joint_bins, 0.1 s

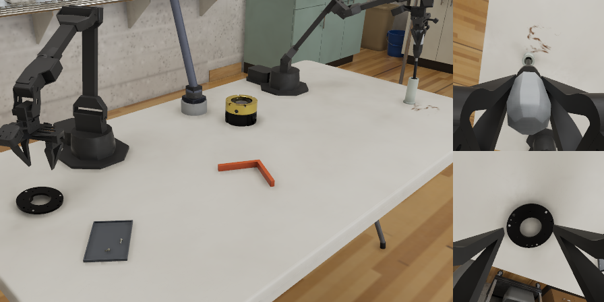R joints -60 -12 127 0 64 0, 196 -700 101, 1 0 -100, 86 51 0, 66. L joints -28 34 34 0 107 -14, 512 714 247, 6 4 -100, 25 -97 -2, 33. Camera 1310 -1138 703, -63 63 -45, 70 71 2

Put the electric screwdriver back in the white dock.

128 128 128 128 128 128 255 128 130 131 128 125 128 111
